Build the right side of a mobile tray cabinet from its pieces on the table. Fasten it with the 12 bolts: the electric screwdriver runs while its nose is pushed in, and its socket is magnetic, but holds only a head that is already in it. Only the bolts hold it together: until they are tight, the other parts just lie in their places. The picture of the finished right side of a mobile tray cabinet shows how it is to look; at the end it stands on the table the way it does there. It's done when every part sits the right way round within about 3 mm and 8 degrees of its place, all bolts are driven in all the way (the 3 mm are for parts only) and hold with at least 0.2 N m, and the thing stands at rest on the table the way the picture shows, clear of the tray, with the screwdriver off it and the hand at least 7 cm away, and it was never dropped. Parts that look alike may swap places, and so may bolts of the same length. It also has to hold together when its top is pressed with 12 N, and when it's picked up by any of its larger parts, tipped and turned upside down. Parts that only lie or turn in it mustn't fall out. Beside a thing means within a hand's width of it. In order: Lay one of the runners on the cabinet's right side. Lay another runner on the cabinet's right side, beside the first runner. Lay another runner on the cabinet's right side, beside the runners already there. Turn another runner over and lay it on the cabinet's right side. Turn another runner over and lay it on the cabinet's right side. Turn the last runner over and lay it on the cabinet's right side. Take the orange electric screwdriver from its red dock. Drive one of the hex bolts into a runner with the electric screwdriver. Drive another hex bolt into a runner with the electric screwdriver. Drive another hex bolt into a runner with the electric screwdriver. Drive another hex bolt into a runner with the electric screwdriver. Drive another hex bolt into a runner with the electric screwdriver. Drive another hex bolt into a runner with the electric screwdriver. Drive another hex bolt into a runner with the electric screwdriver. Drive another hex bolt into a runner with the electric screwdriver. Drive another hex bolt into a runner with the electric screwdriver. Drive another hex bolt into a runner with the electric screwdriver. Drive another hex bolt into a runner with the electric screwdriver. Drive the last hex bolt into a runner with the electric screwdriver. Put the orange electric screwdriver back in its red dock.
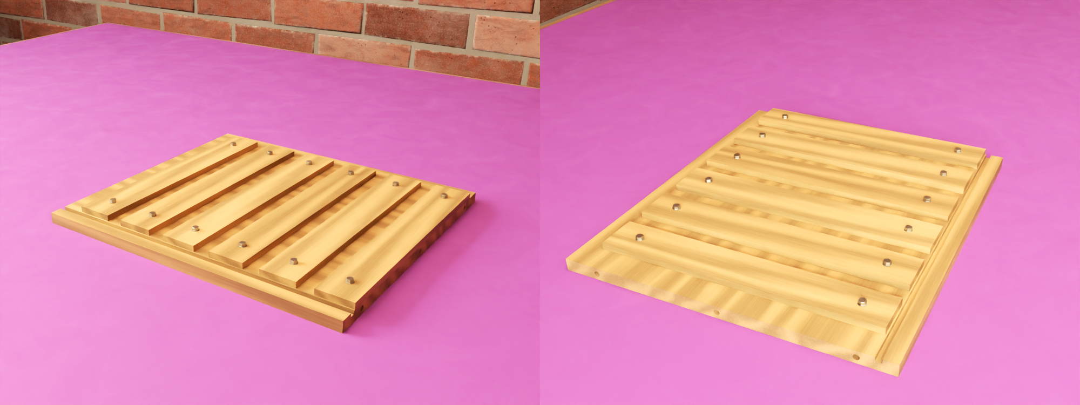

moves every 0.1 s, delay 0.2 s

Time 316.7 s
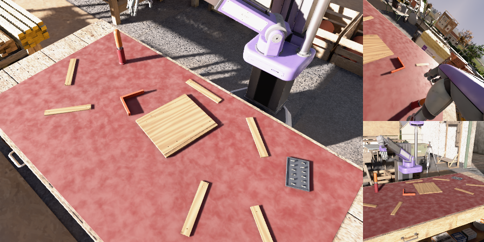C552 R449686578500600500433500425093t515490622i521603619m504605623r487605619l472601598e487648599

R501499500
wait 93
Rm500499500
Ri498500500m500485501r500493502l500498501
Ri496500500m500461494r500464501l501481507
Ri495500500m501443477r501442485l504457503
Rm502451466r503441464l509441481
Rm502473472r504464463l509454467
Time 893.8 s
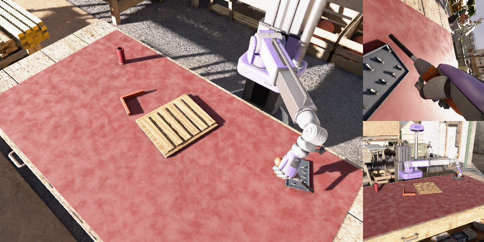C552 R598764391468589532468522408000t536565602i519531573m505529574r492526569l480527570e618715428

R486507516497500495500
R491504510498500497500r500503483
R497502504
R500502502l504500481
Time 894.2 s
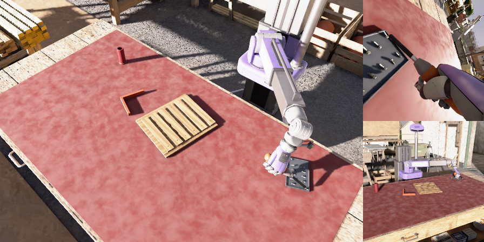C552 R592768397474592529469520407000t536565602i519531574m505529574r491526570l480527570e611718435

R501503501t497505497
R501503500
R500503500
R500502500l503500481
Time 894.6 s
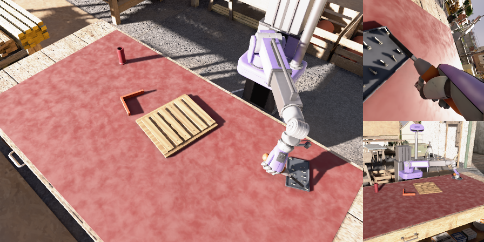C552 R592770398475593528469520407000t536565602i519531573m506529574r492526570l480527570e611719436

R500501500
R500500499m500500499
R500499499
R499498498
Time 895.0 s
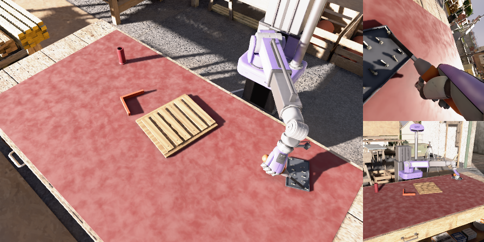C552 R592771397475593528469520407000t536565602i519531573m506529574r492526570l480527570e610721436

hold
Rl502500481
hold
Rt498506497
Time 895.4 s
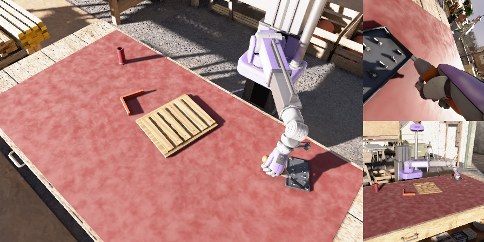C552 R592771397475593528469520407000t536565602i519531573m506529574r492526570l480527570e610721435

hold
Rl503500481
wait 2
Rm500499498
R501499500
R501500500
R502500500t498506496
R502499500
R503499500r500503482
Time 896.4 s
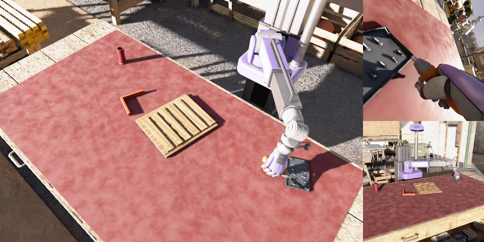C552 R592771396475593527470519407000t536565602i519531573m506528574r492526570l480527570e610721435

R503499500
R502499500m500500499
R502499499
R501499497496498503500
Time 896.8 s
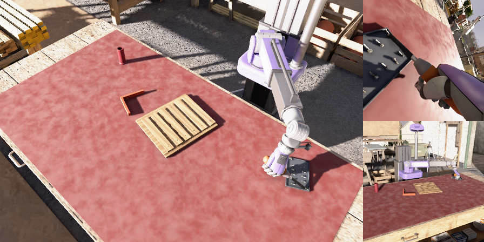C552 R593771396476593527470519407000t536565602i519531573m506528574r492526569l480527570e611721435

R500499495491495506500
R500498497492496506500
hold
hold
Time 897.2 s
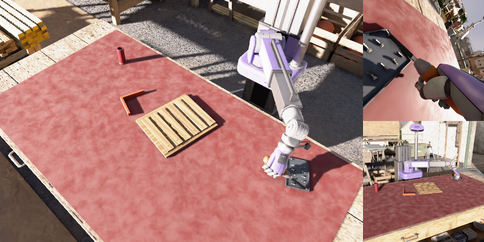C552 R593771395471594518474510404000t536565602i519531573m506529574r492526569l480527570e612723438

R500499500m500501498
hold
Rt498506496
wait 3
R498499502t498506497i501499487m500500498
R496498502498500502500
R495498500493497505500
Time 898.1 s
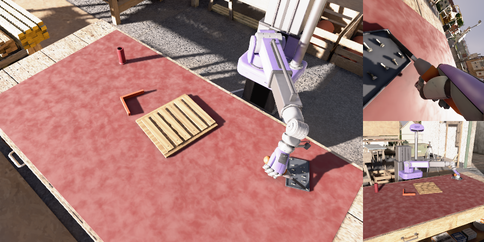C552 R593771394470594517474509404000t536565601i519531573m505529574r492526569l480527570e612723439

R496498497489495507500
R500498496492496505500l503500480
R504498497
R505498498m500499498
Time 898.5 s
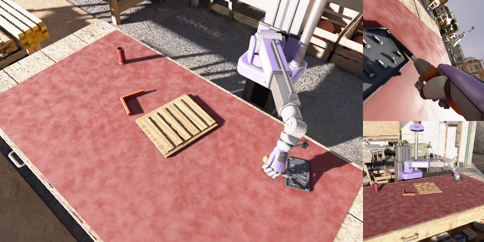C552 R591771393464593506478499402000t536565602i519531573m505529574r492526569l480527570e612726444

R503498499498499502500
R501498497494497504500t498507496
R499499496491495506500
R496499499
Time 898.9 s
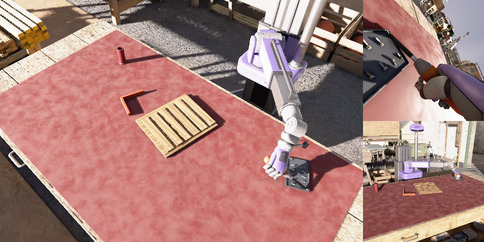C552 R592771392463593503481495402000t536565602i519531573m505529574r492526569l480527570e613727445

R494499501495498504500m500500499
R495498499492496505500
R497498497489494507500
R500498497492496505500
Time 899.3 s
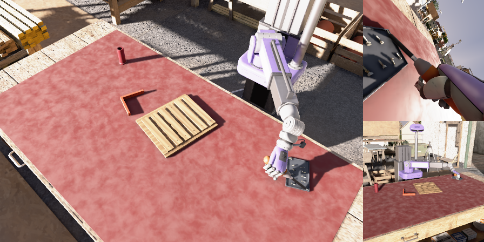C552 R591771391458591492486485402000t537565602i519531573m505529574r492526569l480527570e612730449

R503498498
R504499499
R503499499499499502500
R502498497494497504500
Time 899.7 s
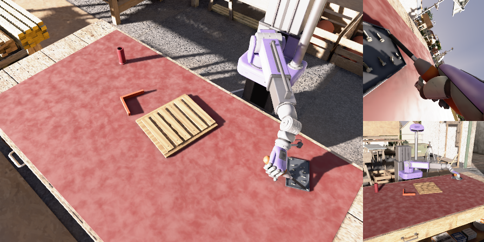C552 R591770389455587481492475403000t537565602i519531573m505529574r492526569l480527570e613733452

R500497496491495506500
R496497499493496505500t497506496
R493497501495498504500
R494497500492496506500
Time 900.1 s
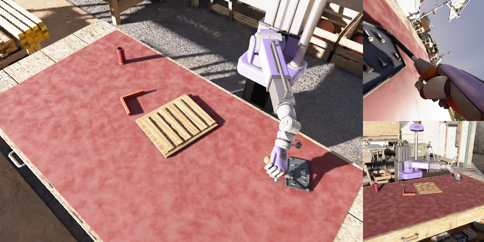C552 R591770388453584472498467406000t537566602i519531573m505529574r492526569l480527570e612736455

R497495498489494507500r500503483
R501496497t498506497l503500481
R504497497497498502500
R505498499
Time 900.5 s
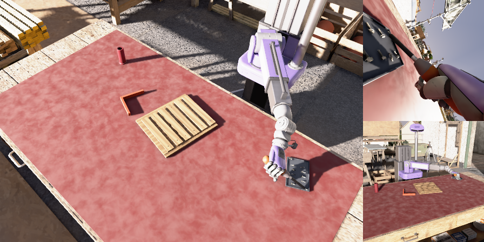C552 R589769387450578462505458409000t536566601i519531574m505529574r492526569l480527570e610739457

R503498499498499501500
R502497498494497504500
R501496497491495506500
R500496499
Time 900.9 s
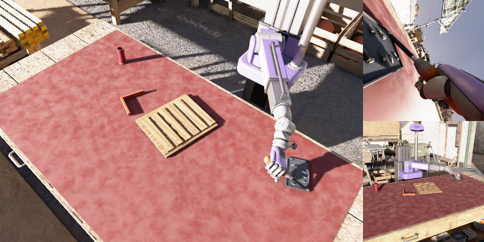C552 R590768385450575457508455411000t536565602i519531574m505529574r492526569l480527570e611740458

R499495501497499502500
R499494502499500501500
R499492503t498506497
R500491503
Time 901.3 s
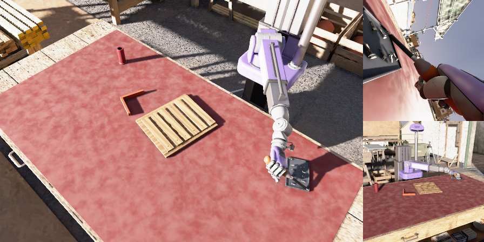C552 R590767384449569449514448416000t536565602i519531574m505529574r492526569l480527570e610744460

R501491502501500500500m500501498
R503492501503502500500i500499487
R505493502507504500500t497506496
R508493503511507500500
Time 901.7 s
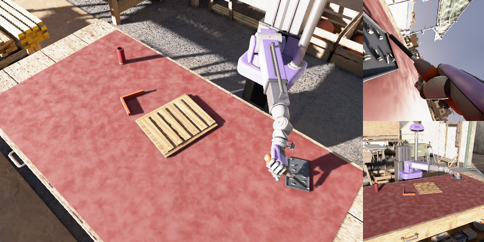C552 R590764385448569449514449415000t537565603i519531574m505529574r492526569l480527570e611741460

R510492504514508500500
R511490503515509500500m500500498
R511490502516510500500i501499487
R512489501516511500500
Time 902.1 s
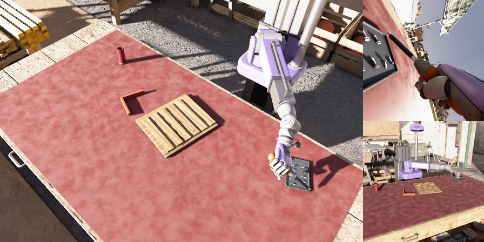C552 R593762386443574465507462408000t536565602i519532574m505529574r492526569l480527570e617733455

R512490501516510500500
R513489500516510500500m501499498
R513489499516510500500
R514488499516510500500
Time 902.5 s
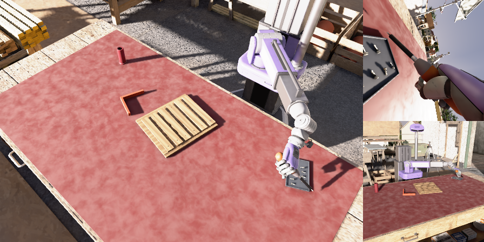C552 R597759387439579489494482402000t536565602i519532574m505529574r492526569l480527570e626724445

R513489499514509500500
R509490499511508500500m500500498
R506492499507505499500
R503495500504503499500
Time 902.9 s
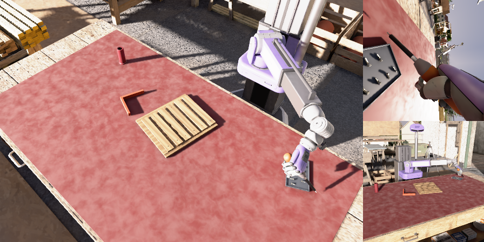C552 R602756388439578512482501402000t536565602i519532574m506529574r492526569l480527570e633717434

hold
Rm499500499
hold
hold
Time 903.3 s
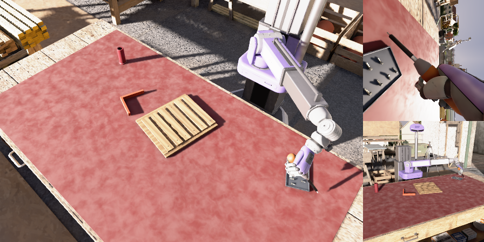C552 R603755388439577519478506403000t536565602i519532574m506529574r492526569l480527570e634715431

Rt498505497i502499487
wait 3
Rm501500498
hold
hold
Ri501499487
hold
hold
Rt498505497
hold
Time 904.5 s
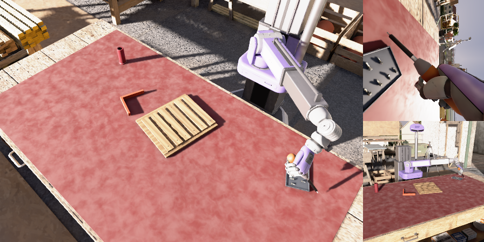C552 R603755388439577519478506403000t536565602i519531574m506529574r492526569l480527570e634715431

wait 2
Ri500499487m499500498
Rr499503483
hold
Rl502500481
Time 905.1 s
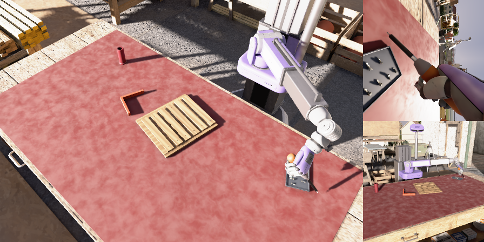C552 R603755388439577519478506403000t536565602i519531574m505529574r492526569l480527570e634715431

hold
hold
Rm501500498r500503483
Rl503500481
hold
hold
Ri501499487
hold
hold
Rl503500481
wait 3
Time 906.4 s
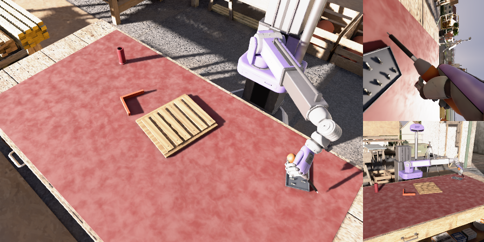C552 R603755388439577519478506403000t536565602i519531574m506529574r492526569l480527570e634715431

hold
Rm499499499
hold
Rr500503483
Rm500500498
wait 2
R499497502
R497494504m501500498
R493491509500501500500
R487487518501503501500
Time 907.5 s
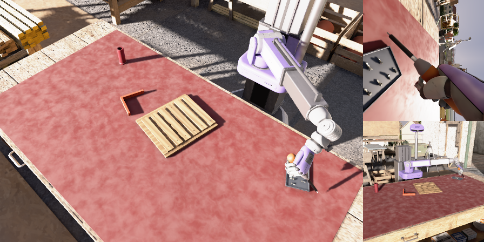C552 R603755388439577519478506403000t536565602i519531574m505529574r492526569l480527570e634715431

R481484527502505502500i502499487
R475482535504507503500
R471483541505508503500
R468484544505508503500
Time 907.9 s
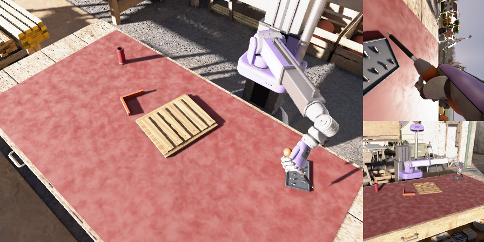C552 R598751394439576522475507404000t536565602i519531574m506529574r492526569l480527570e631712435

R467485546505509503500
R467486548505509503500i501499486
R468486548506509503500
R469487547506509503500m499500499
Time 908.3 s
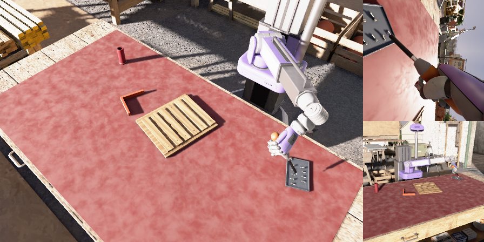C552 R584745413438571535463512408000t537565602i519531574m506529574r492526569l480527570e621708448

R469489544506510503500
R468492544506510503500
R466493544506510502500i500499487
R465492545506509502500
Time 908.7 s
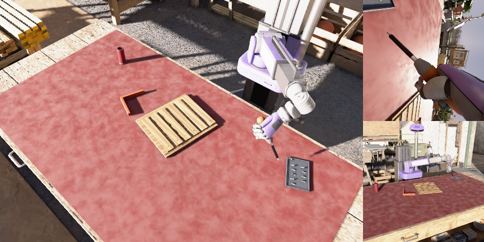C552 R572740431440565547451517414000t537565602i519531573m505529574r492526569l480527570e612706458

R464492545506509502500
R463492545506510502500m501501498
R461492545506510501500
R461491544507510501500
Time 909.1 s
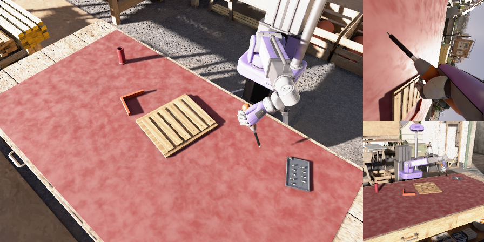C552 R558738449445559559441522423000t536565602i519531573m505529574r492526569l480527570e601706467

R461491543506510501500
R462492543506511501500
R462493543506510500500m500500498
R461494543506510500500
